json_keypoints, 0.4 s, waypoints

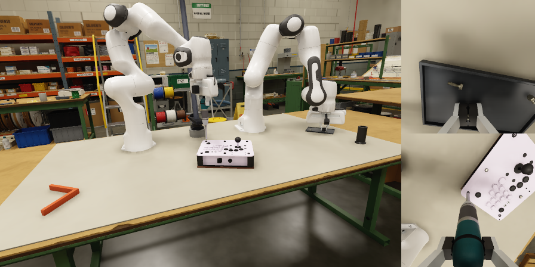R 295 -47 1011, 0 1 -100, 98 17 0, 34. L 280 710 776, 0 0 -100, -66 -75 0, 2. Camera 1278 -384 1172, -91 29 -29, 32 95 -5
{"right": {"points": [294.8, -48.4, 1131.3, 268.8, -51.9, 1011.2, 321.6, -42.7, 1011.5]}, "left": {"points": [280.4, 709.3, 895.8, 273.2, 701.5, 775.8, 287.5, 717.9, 775.8]}}

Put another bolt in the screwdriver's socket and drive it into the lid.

{"right": {"points": [295.7, -49.3, 1135.3, 286.0, -49.7, 1015.3, 305.7, -46.3, 1015.4]}, "left": {"points": [280.4, 709.3, 895.9, 273.7, 702.1, 775.9, 286.9, 717.1, 775.9]}}
